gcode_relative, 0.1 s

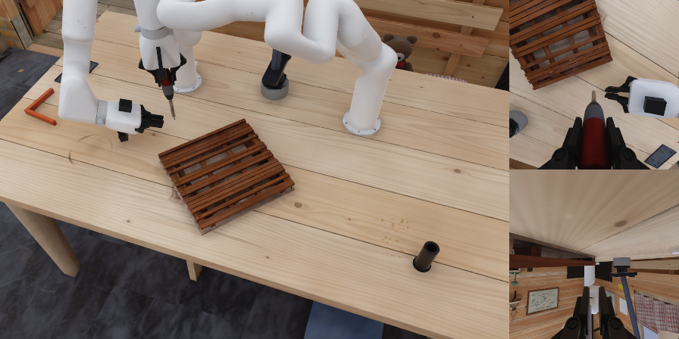R 349 -290 90, -44 81 -39, -88 -48 1, 12. L 332 -230 272, 1 0 -100, 48 -88 0, 32. Camera 1209 348 1122, -59 -21 -78, -32 95 -1

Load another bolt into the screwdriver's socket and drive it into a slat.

T1 G91 G1 X0.4 Y-22.4 Z1.6 A-2.8 B-0.2 C-0.2 S9.0
T2 G91 G1 X-0.1 Y16.6 Z-3.3 A0.0 B0.0 C0.0 S0.0
